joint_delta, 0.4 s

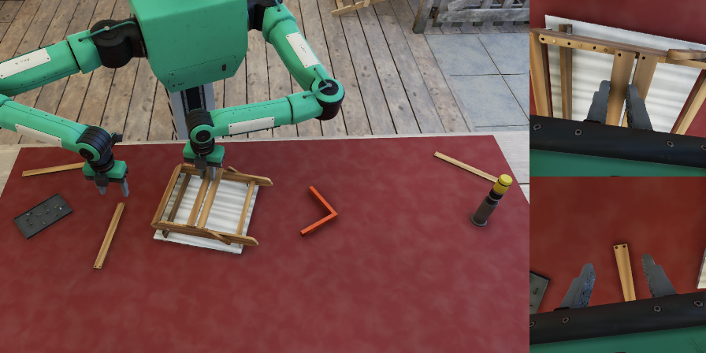R joints 71 85 -86 134 -102 81 -99, 373 -379 75, -1 0 -100, 50 87 0, 60. L joints 79 5 -89 102 -101 93 -119, 443 -106 94, 0 0 -100, 58 81 0, 21. Torso joints 567. Base. Camera 1300 -302 1136, -58 26 -77, 40 91 1

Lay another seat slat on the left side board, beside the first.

L500499500499501501500515
